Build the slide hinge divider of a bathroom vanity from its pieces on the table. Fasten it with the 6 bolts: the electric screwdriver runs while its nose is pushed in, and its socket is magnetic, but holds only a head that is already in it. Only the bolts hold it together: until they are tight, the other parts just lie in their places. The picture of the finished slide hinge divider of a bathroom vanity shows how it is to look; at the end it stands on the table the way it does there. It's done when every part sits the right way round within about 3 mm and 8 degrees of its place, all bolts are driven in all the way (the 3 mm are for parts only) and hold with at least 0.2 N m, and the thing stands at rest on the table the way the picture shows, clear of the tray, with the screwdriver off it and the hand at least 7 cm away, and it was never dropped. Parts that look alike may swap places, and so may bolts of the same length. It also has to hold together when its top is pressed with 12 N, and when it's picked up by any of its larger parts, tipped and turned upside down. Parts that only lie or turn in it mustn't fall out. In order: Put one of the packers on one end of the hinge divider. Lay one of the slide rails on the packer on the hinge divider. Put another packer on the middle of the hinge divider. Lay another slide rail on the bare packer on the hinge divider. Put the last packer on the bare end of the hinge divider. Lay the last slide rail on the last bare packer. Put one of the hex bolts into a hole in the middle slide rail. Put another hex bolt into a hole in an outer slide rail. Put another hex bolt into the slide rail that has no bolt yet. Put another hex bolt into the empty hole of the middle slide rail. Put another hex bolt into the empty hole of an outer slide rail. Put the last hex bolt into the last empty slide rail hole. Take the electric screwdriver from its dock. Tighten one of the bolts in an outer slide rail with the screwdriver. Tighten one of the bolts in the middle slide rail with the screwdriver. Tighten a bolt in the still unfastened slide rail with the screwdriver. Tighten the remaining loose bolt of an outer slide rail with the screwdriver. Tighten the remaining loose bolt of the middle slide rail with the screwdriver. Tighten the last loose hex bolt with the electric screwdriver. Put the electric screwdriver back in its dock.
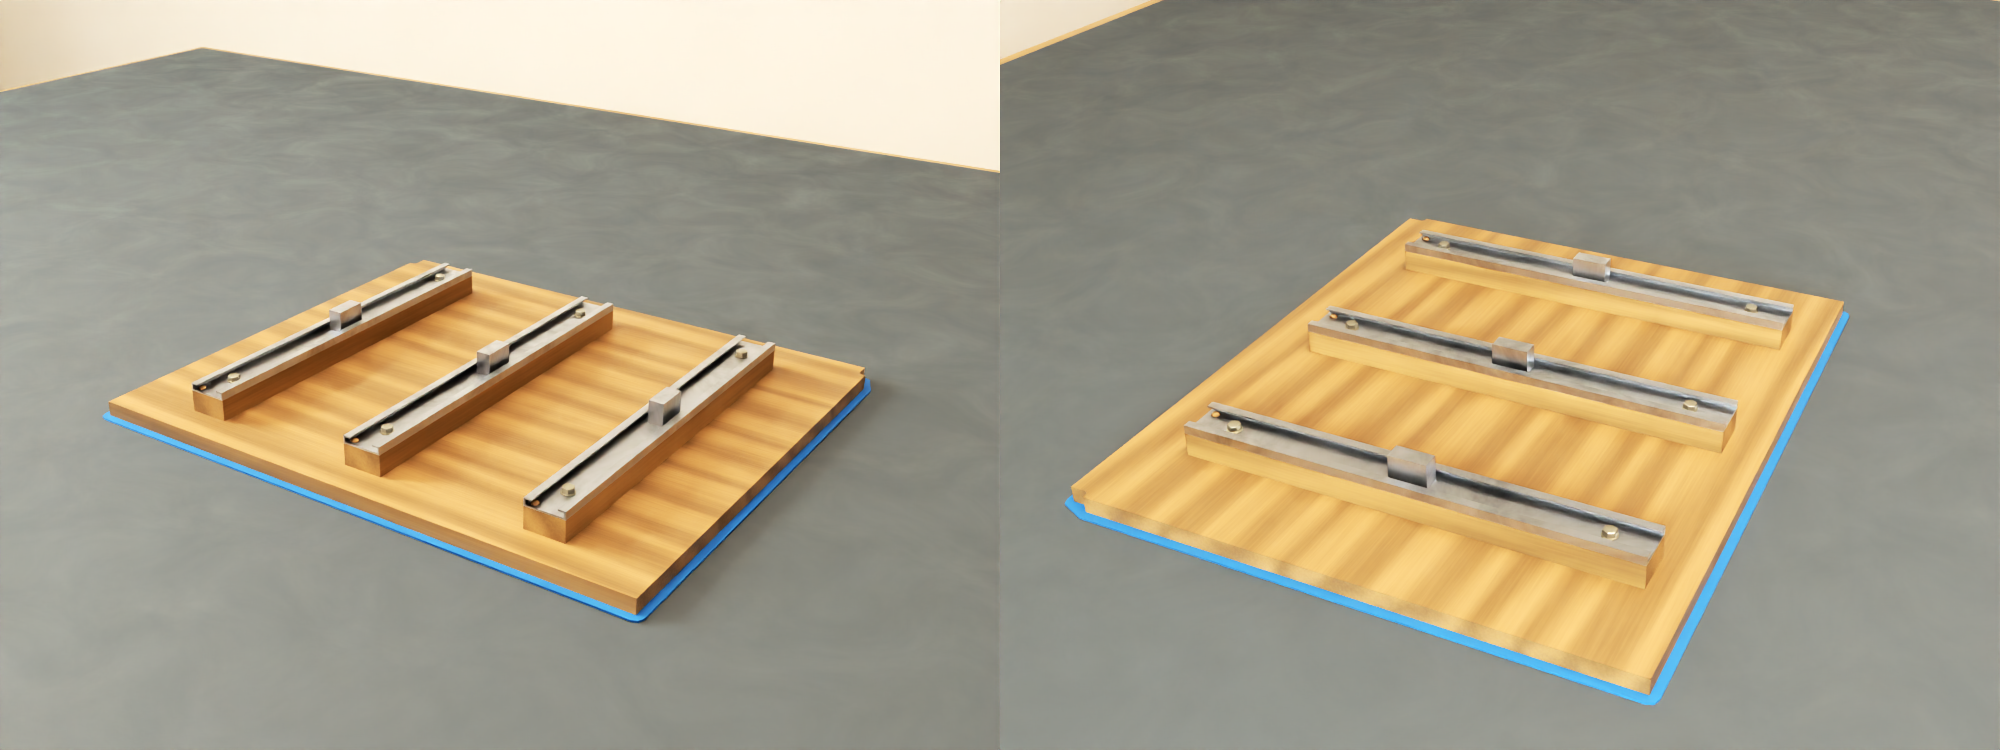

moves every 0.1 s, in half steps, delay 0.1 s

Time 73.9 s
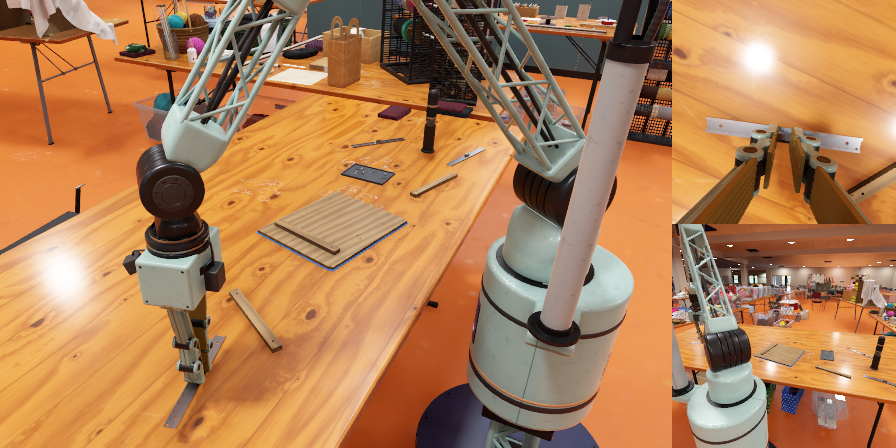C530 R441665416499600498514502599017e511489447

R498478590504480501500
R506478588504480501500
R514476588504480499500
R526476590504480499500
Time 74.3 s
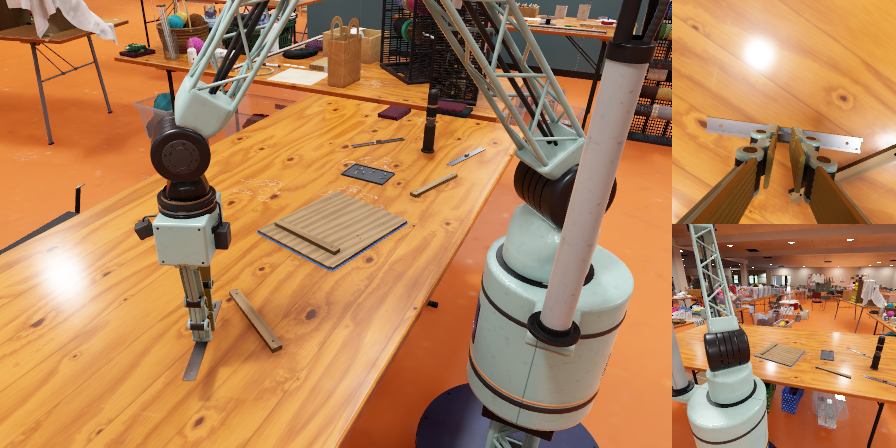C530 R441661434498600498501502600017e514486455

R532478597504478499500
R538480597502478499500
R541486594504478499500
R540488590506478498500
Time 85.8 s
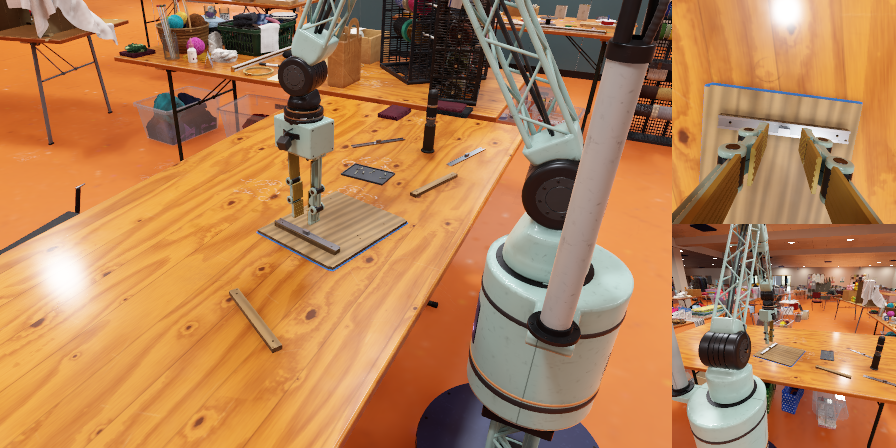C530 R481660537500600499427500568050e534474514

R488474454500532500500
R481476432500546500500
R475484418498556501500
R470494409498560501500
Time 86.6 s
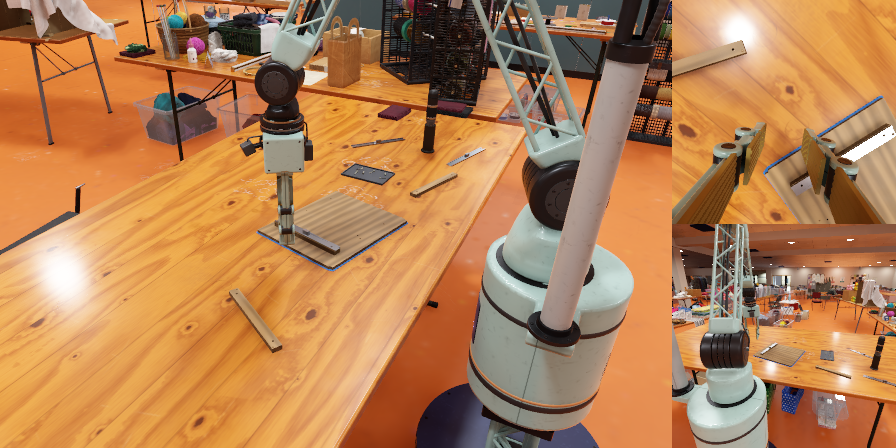C530 R470655502499600502500498600050e533472492

R472510408494558502500
R471512411494558502500
R470512415494560502500
R472514416494560502500
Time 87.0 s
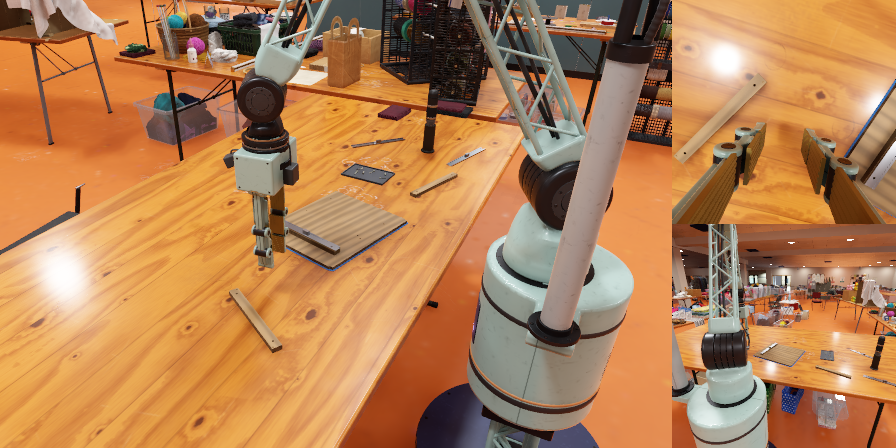C530 R465657484499600502538499592050e529473484

R476518415496560501500
R479528417496556501500
R480536422497550503500
R486536441495538504500
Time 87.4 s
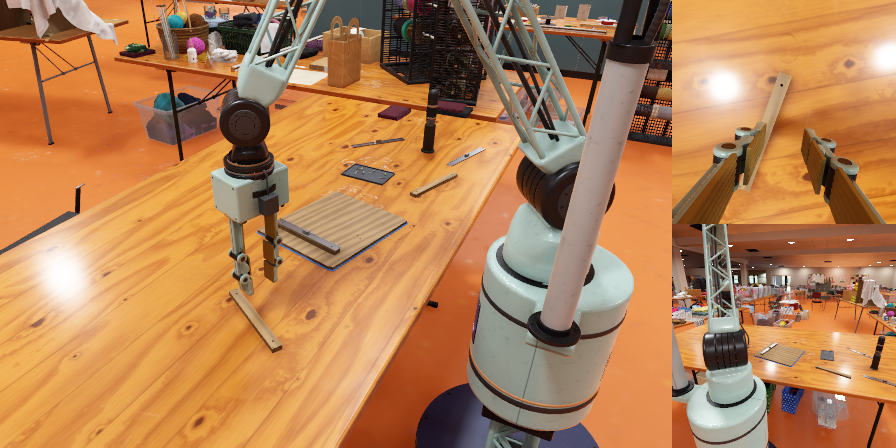C530 R459663464499600502578499563050e521479471

R491528463494524502500
R495516485496512501500
R496506495496504501500
R499500498
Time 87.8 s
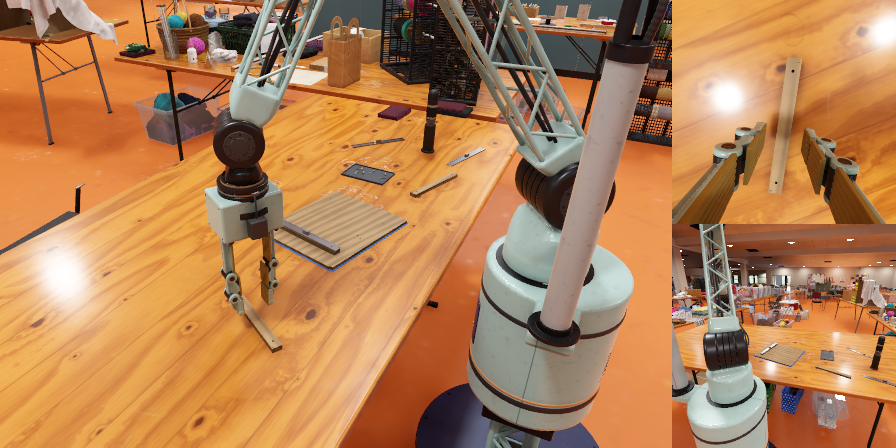C530 R458667458499600501585500553050e517481468

R500500500
hold
hold
hold
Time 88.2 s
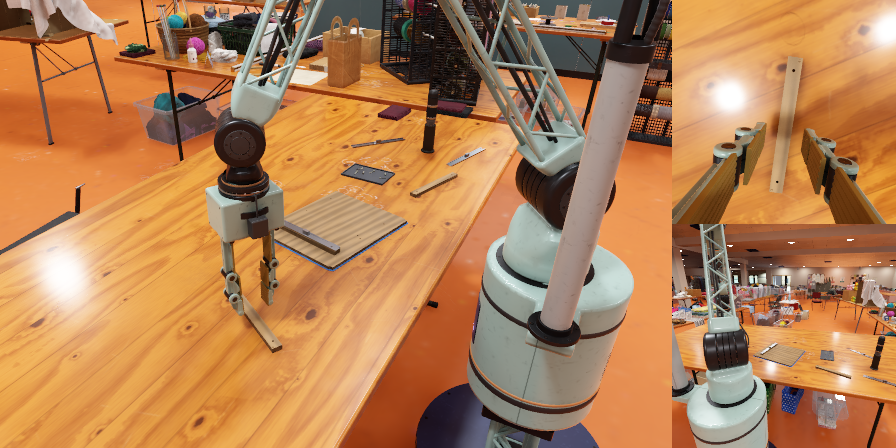C530 R458667458498600500585501553050e517481468

hold
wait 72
R500504500500500500488
R499514502
R499524504
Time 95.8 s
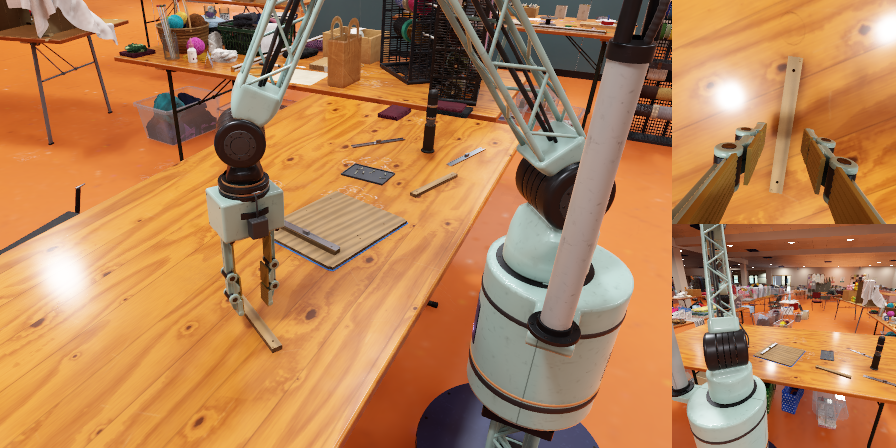C530 R458669458498600500585501553037e516482468

R497532505
R499532504
R501526502
R499516498
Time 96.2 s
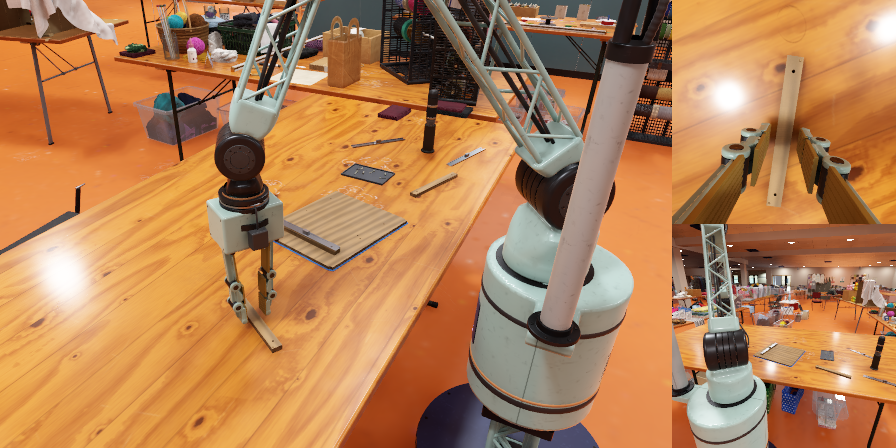C530 R458675459499600500585501553038e511486468

R498512499
R500508500
hold
hold
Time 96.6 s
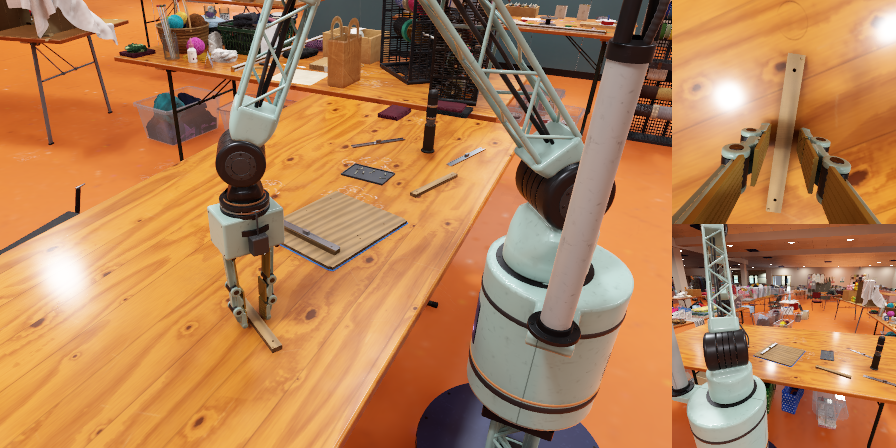C530 R458677459499600500585501553038e510487468

R498500499500500500462
hold
R500500500
hold
hold
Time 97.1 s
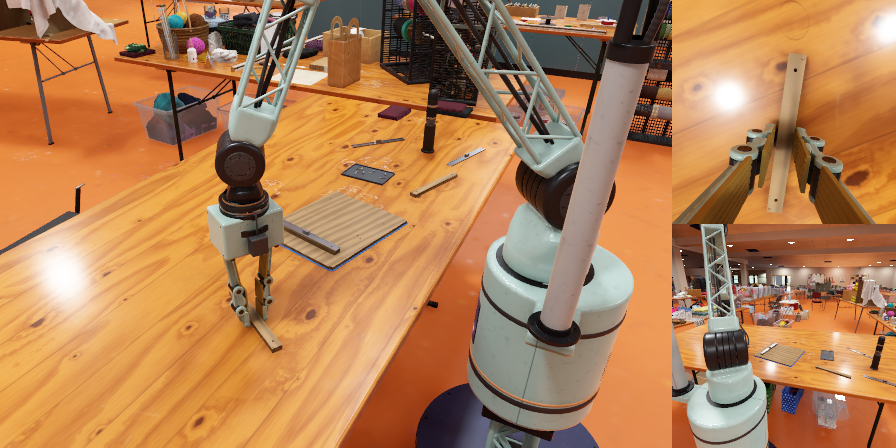C530 R457677459499600500585501553021e510487468

hold
hold
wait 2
R500494500
R502484499
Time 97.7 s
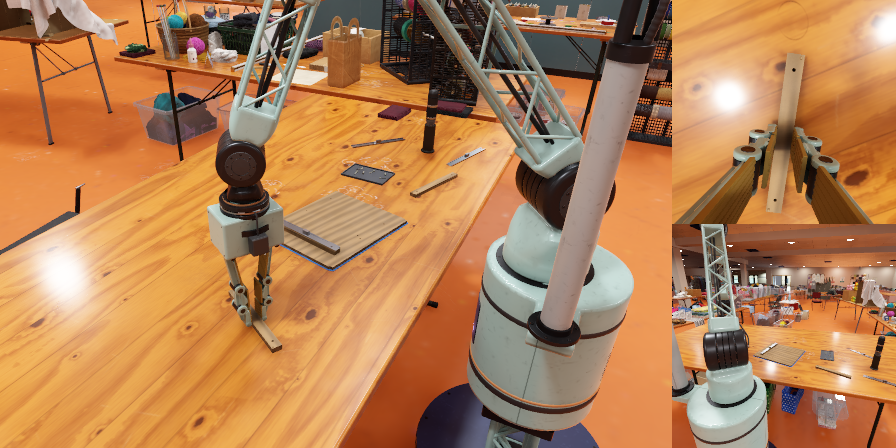C530 R457676459499600500585501553020e510487468

R502470501
R502458501
R501462502
R500472500
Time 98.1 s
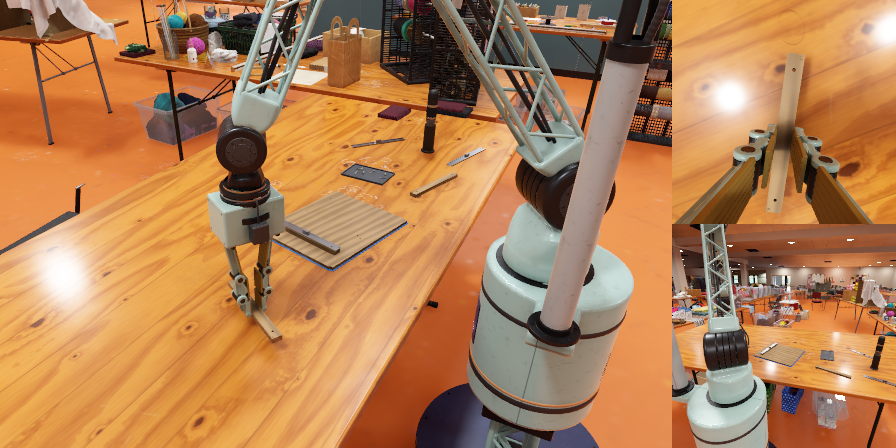C530 R458668459498600500585502553020e516482469

R500488500
hold
hold
hold
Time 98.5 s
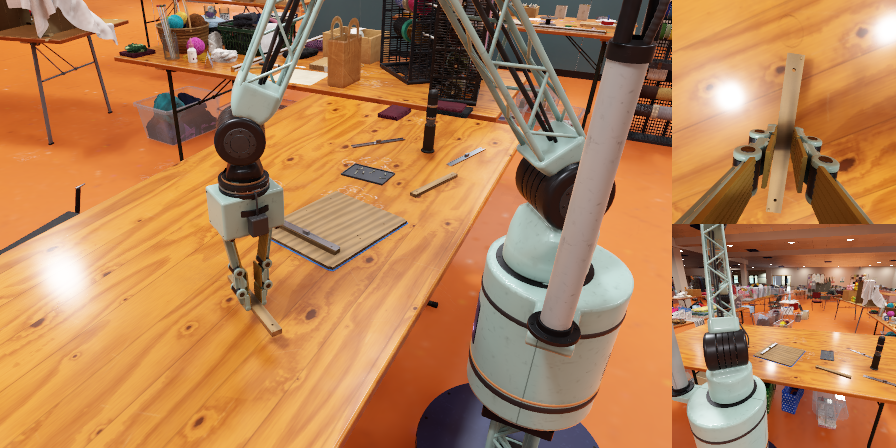C530 R458667459499600500585501553020e518481469

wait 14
R502496506
R504492513
R513484529500498500500
R522474545500496500500
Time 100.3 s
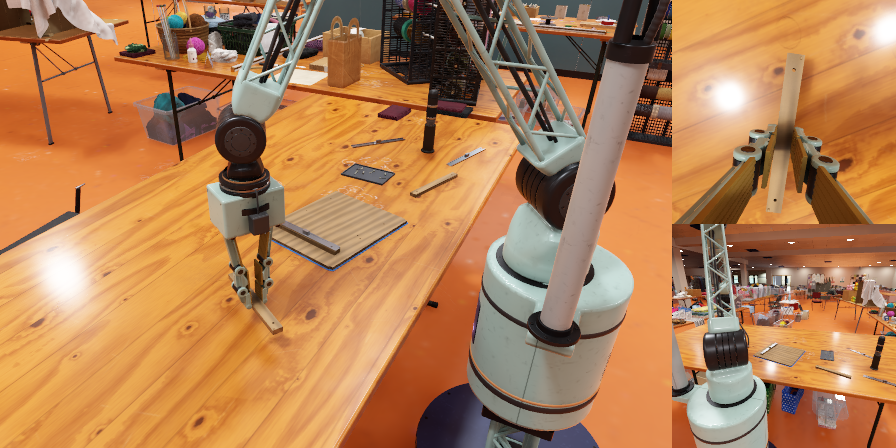C530 R459666461498600500584501554020e520479471

R530468564500494500500
R534466577502494499500
R536476585501494498500
R535486588503494497500
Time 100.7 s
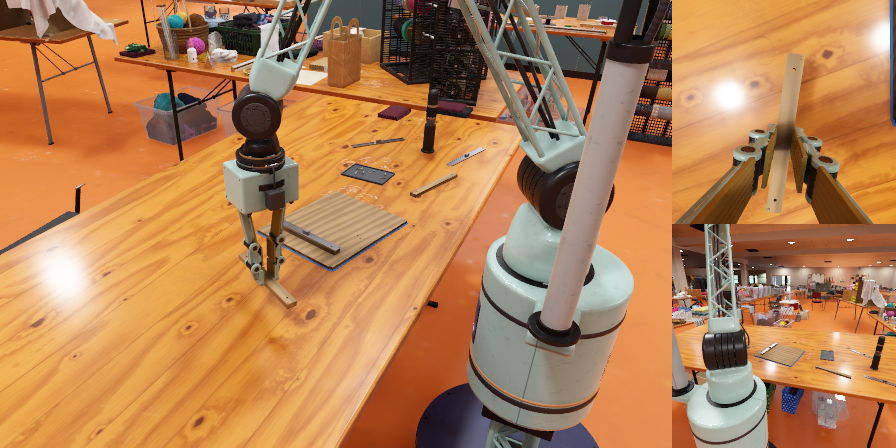C530 R465659476497600499582503557020e529473481

R531498589503492497500
R531500589505492496500
R531500589506494498500
R533500586504494499500
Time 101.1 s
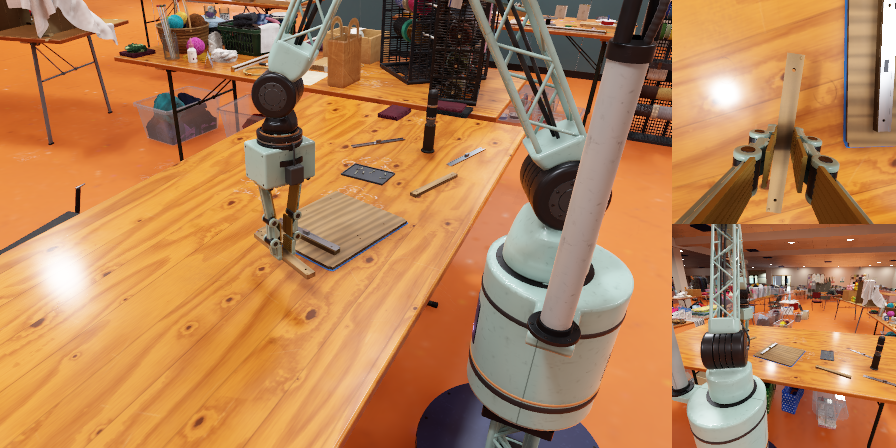C530 R472658496498600498579503562020e533472492

R537498587504492499500
R542498590506492498500
R543498592506492498500
R539502593506492498500
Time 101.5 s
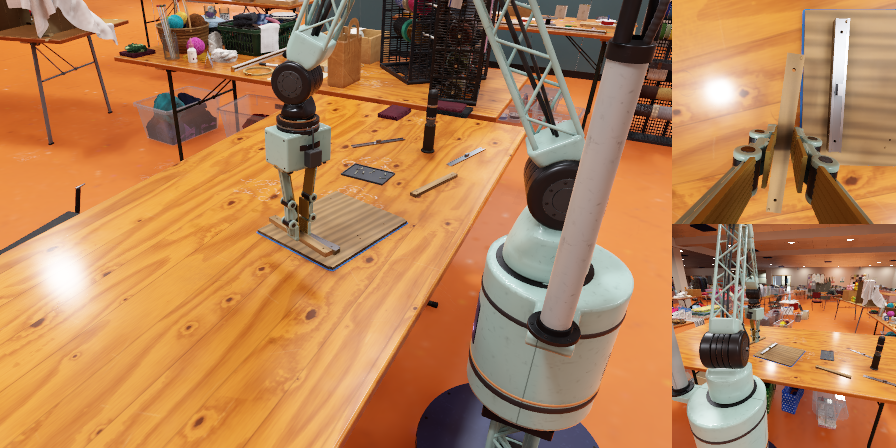C530 R481657515497600498575503566020e538470503

R536504591505494496500
R536506589505494496500
R535514588505492496500
R536524585506492498500
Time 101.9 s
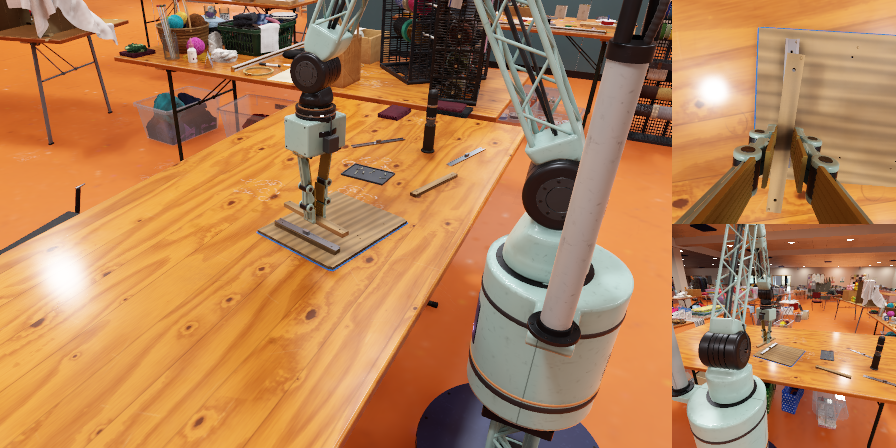C530 R489658535498600498571503570020e541471515

R535532579506494498500
R532538572504494499500
R523534554
R515524535505498496500
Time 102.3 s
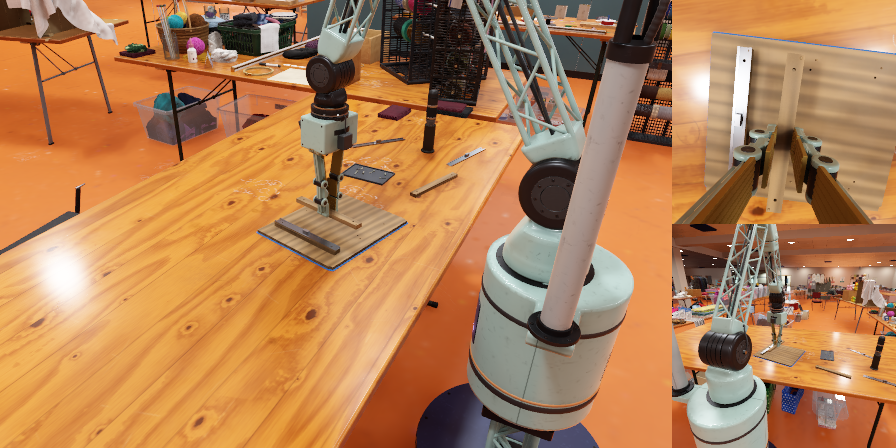C530 R496665552498600498567503574020e539475527

R507512517
R502504506504500499500
hold
hold
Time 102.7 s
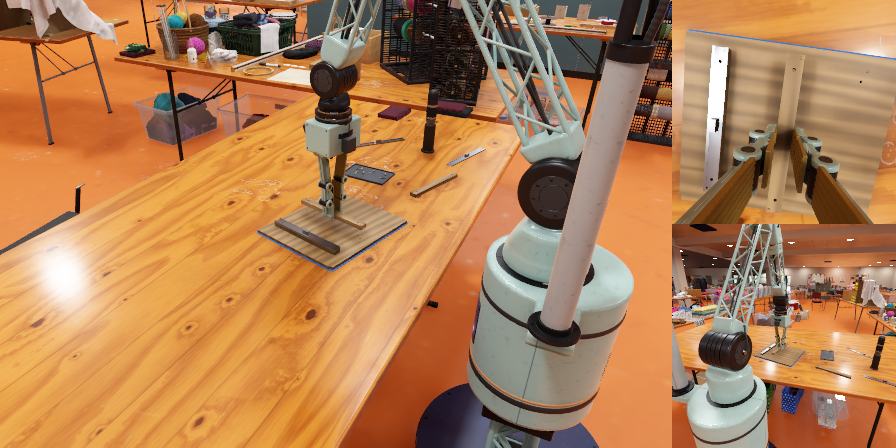C530 R498668555499600500567501574020e538476528

hold
hold
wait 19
R500502500
R500510500
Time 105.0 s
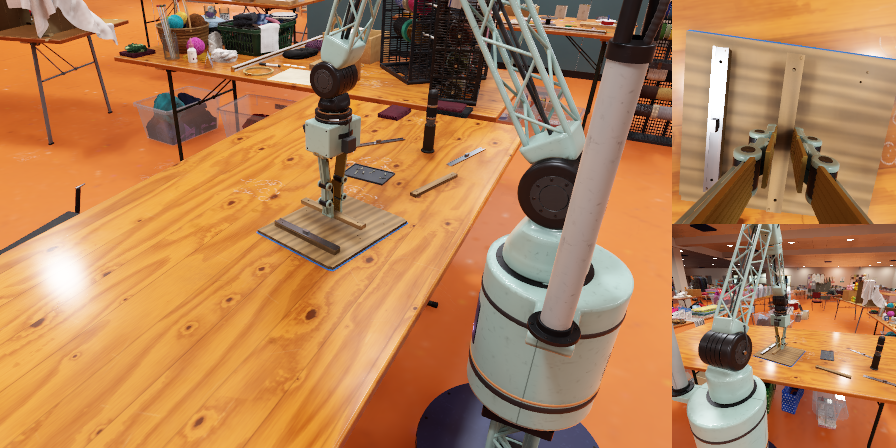C530 R498668555499600500567501574020e538476528

R500518500
R501524502
R501524502
R500518500
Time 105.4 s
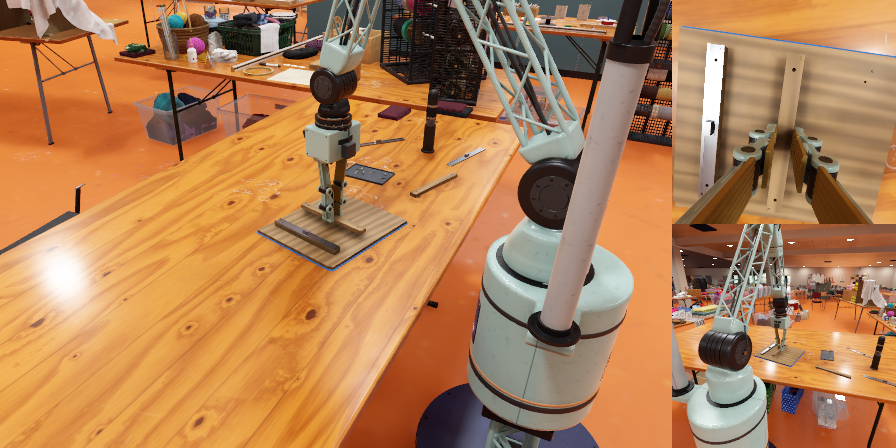C530 R498673555499600500567501574020e535479531

R500512500
R500508500
R500506500
R500506500
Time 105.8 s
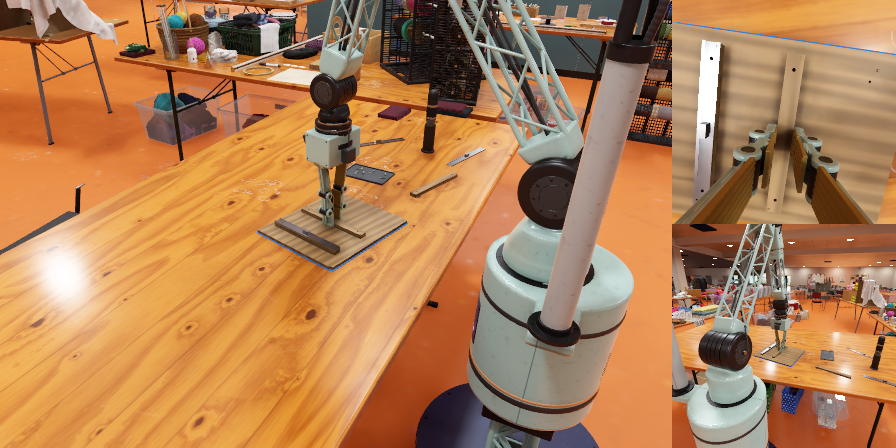C530 R498674555499600500567501574020e533480532

R500506500
R500506500
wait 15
R500506500500500500514
hold
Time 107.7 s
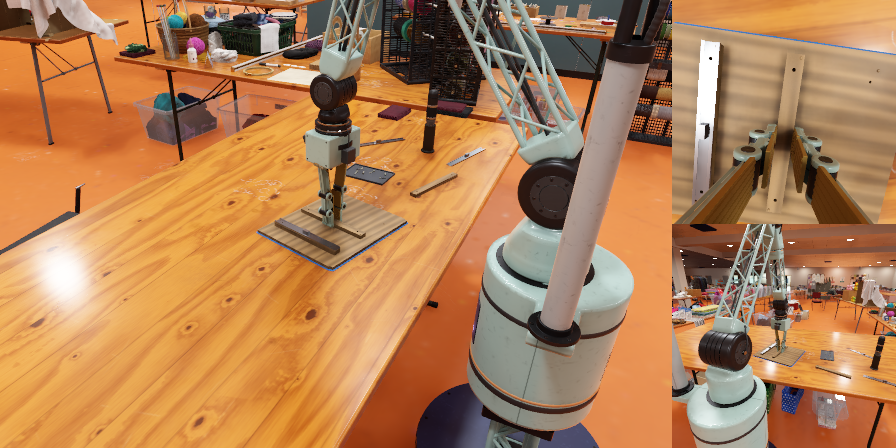C530 R498675555499600500567501574020e533481532

hold
hold
hold
hold
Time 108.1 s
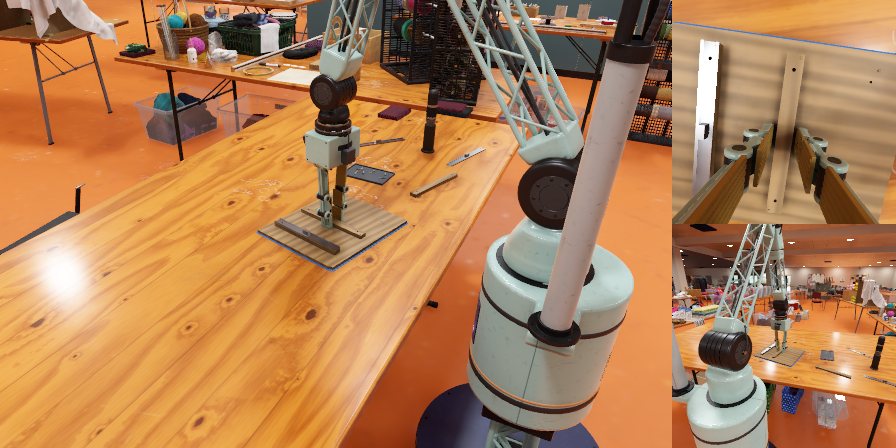C530 R498675555499600500567501574034e532481533

R500502500
hold
R499500498
R499496498
R502482499
R502460501
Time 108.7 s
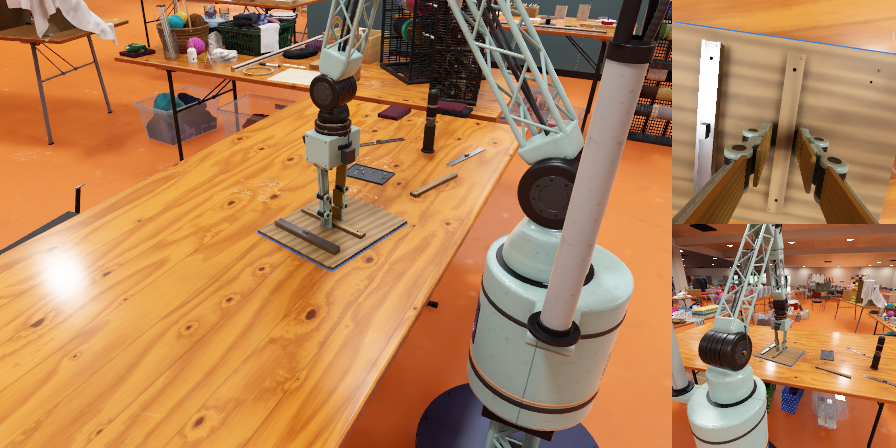C530 R498674555499600500567501574034e533481532

R501450502
R501460502
R500476500
hold
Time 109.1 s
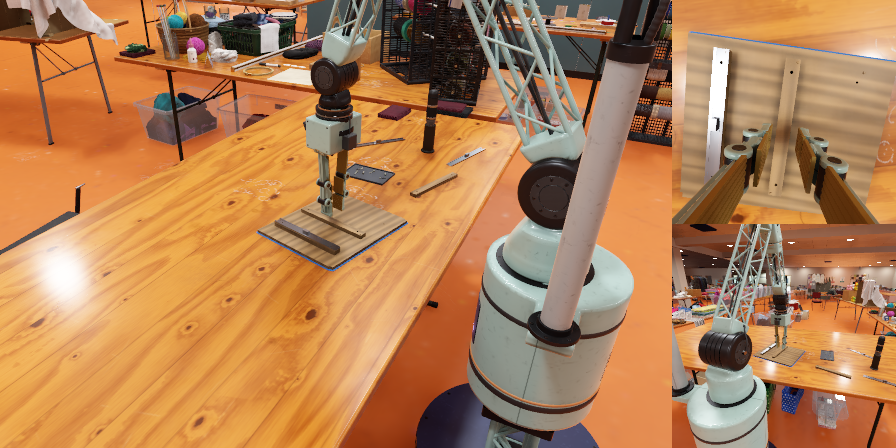C530 R498665556499600500567501574034e541475527

hold
hold
hold
hold
hold
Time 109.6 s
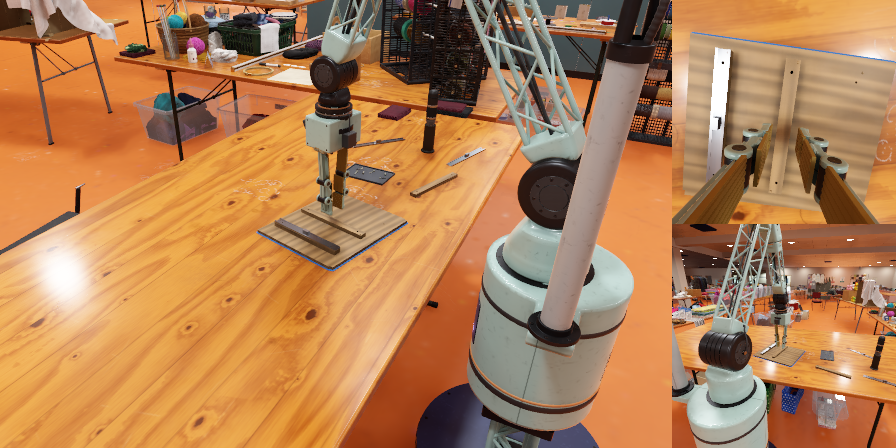C530 R498665555499600500567501574034e541475527

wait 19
R501500502500500500516
R502498508
R505494517
R511486536500502500500
R518480557500506500500
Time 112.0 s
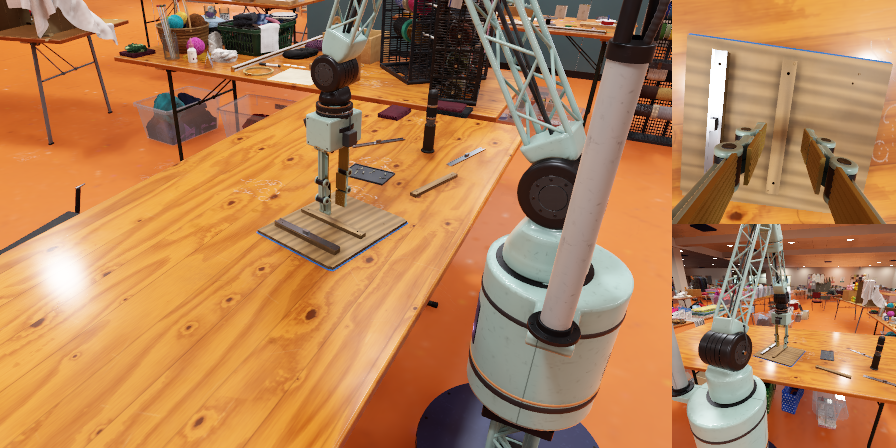C530 R498664557499600500567501574050e542475528

R525478576500508500500
R529480587502508499500
R529482596502508499500
R529486596502508499500
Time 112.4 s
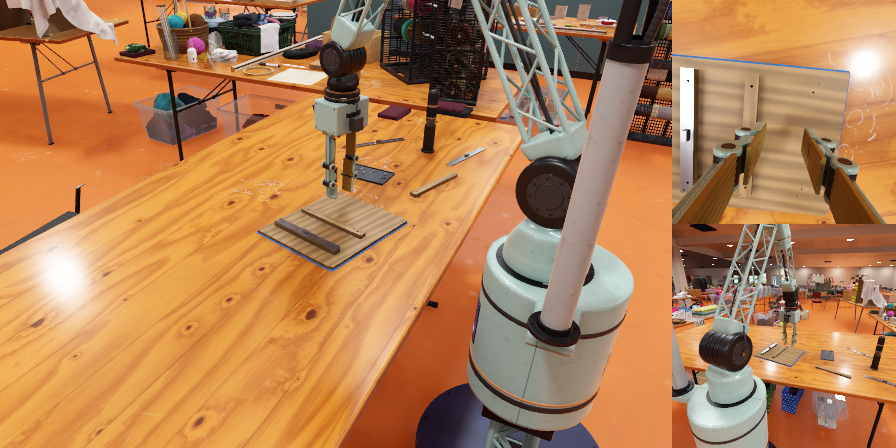C530 R504659575498600499571502570050e550474537

R530490599503508497500
R529494602503508497500
R527498601504510499500
R528498598506510498500
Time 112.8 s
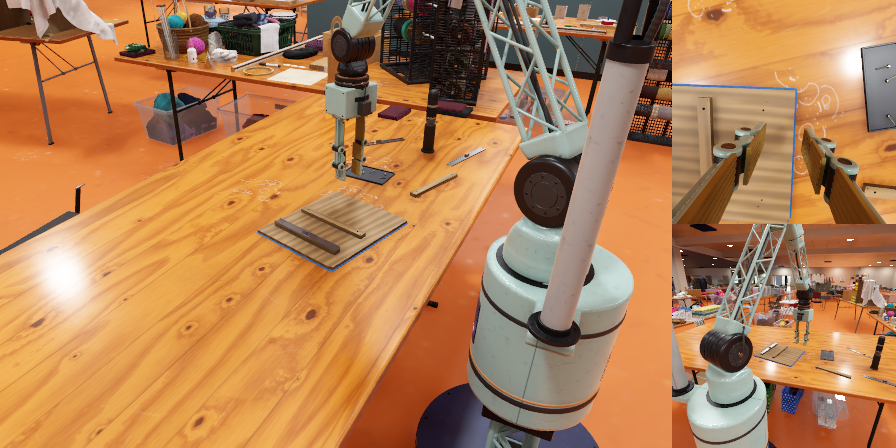C530 R510657597498600498575502566050e555477548

R526500599506508498500
R527502601504508499500
R527502601504508499500
R527504601505510496500
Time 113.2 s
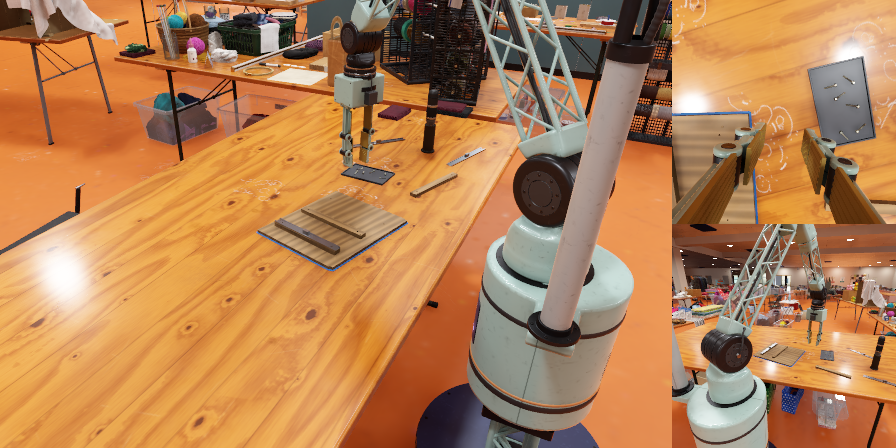C530 R515657616498600499579502561050e557481557

R525504601506510498500
R524504599504508499500
R526502599504508499500
R525504601506508498500
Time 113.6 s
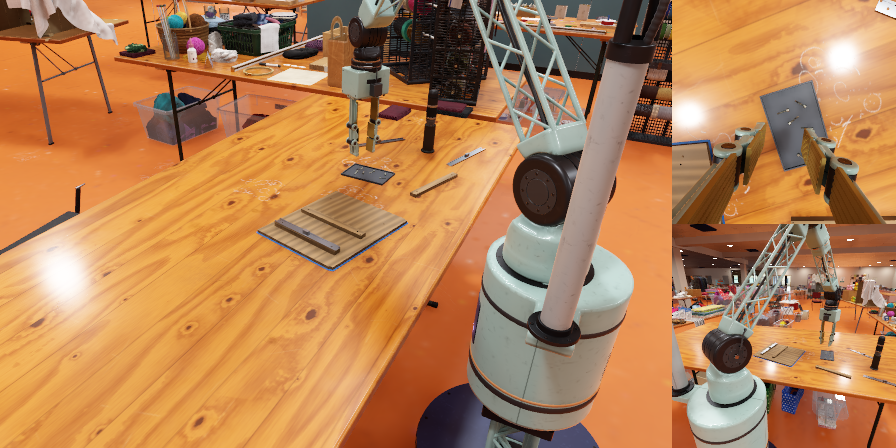C530 R521657638498600499583502556050e560487569

R526504599506508498500
R525504597504510499500
R525506595504510499500
R525508595504508501500
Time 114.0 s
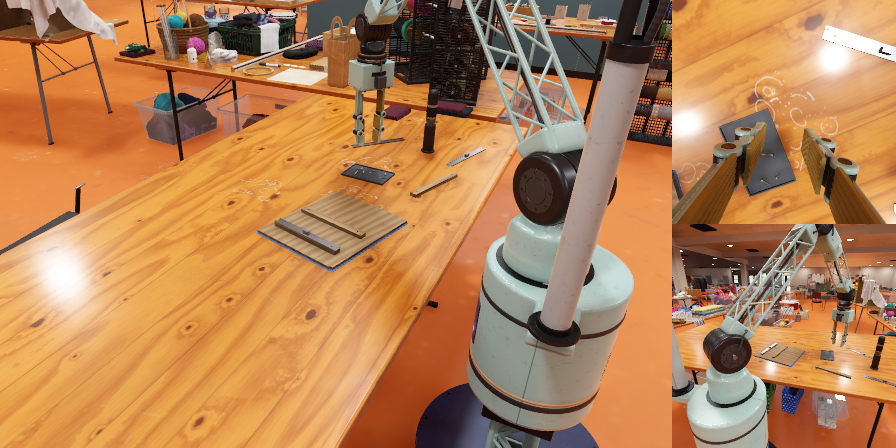C530 R527658660499600499586502550050e563495581

R528510600506508500500
R533514603506508498500
R531520601504508499500
R530526598504508499500
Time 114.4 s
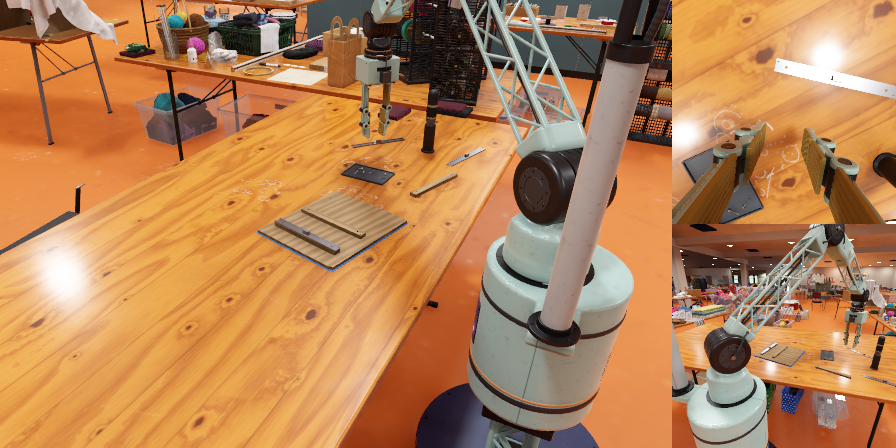C530 R533660681499600499589501545050e566506594

R527530590504508501500
R524532585506508500500
R520528567506506500500
R512520545506504500500
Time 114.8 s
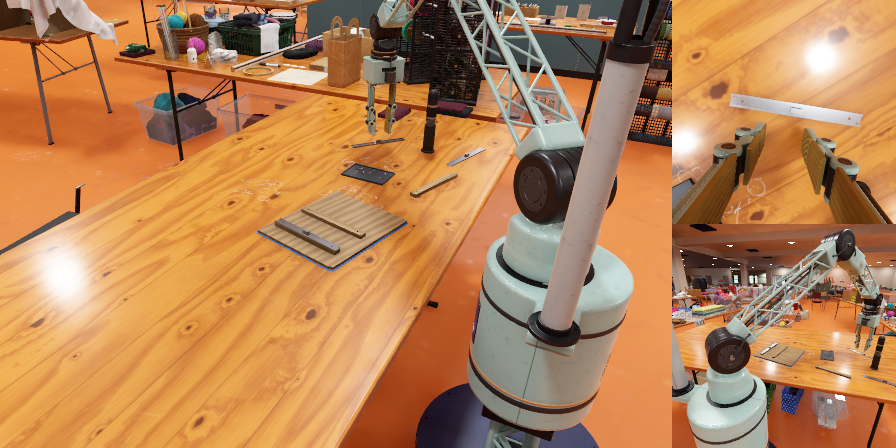C530 R540666703499600499592501539050e570523609

R505510524
R500504508
hold
R500498500502500499500
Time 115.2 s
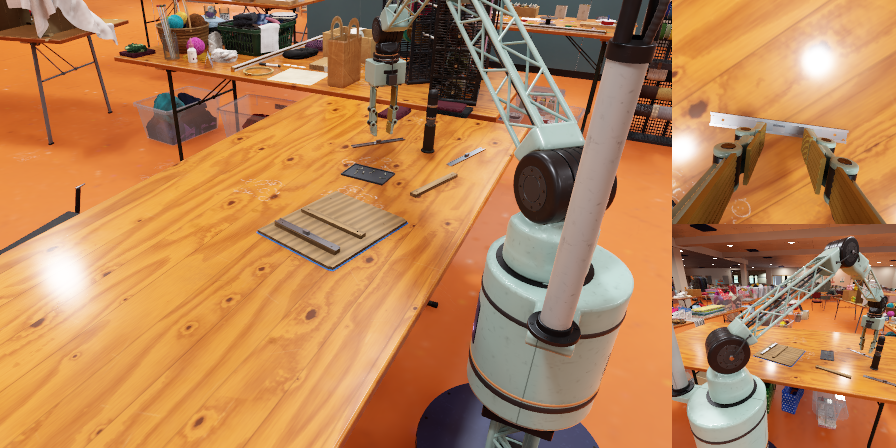C530 R541668707499600500593501537050e570525611

hold
hold
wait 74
R500500500500500500482
R496506499
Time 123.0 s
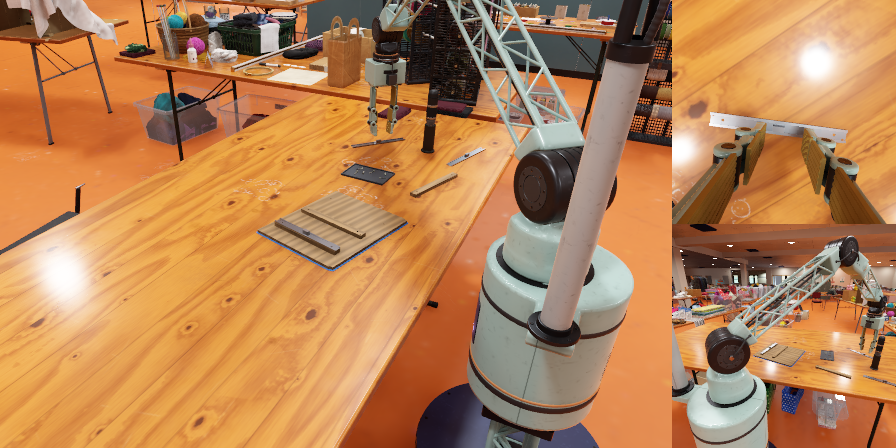C530 R541668707499600501593500537050e570524610

R492516500
R490524501
R492526500
R494524500
